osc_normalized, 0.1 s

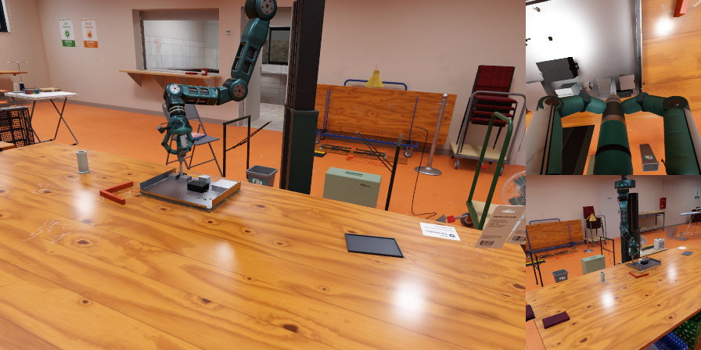R 395 204 118, -1 -1 -100, 36 -93 1, 24, tips 0 -20 134, 18 10 134, -18 10 134. Base. Camera 231 1474 494, -12 -93 -34, -99 11 5

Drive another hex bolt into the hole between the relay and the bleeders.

[0.000, 0.000, 0.000, 0.000, 0.000, 0.000, 0.87, 0.000, 0.000, 0.006, 0.000, 0.000, 0.000, 0.000, 0.000, 0.000, 0.000, 0.000, 0.000]
